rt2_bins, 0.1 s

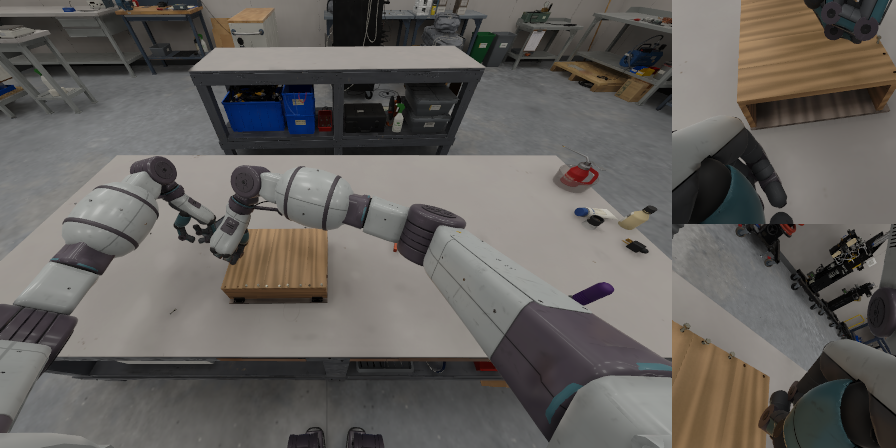R 544 321 131, 14 37 -92, -92 39 2, 0, tips 47 80 126, 30 52 79, 8 50 81. L 625 482 77, -38 31 -87, -23 88 41, 0, tips 24 -44 133, 27 -72 136, 8 -54 93. Base. Head 0 50. Camera 175 0 712, 64 0 -77, 0 -100 0

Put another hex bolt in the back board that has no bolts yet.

0 128 128 128 128 128 128 255 128 128 128 128 128 128 128 128 128 134 128 127 121 127 116 255 128 128 128 128 128 128 128 128 128 128 128 128 128 128
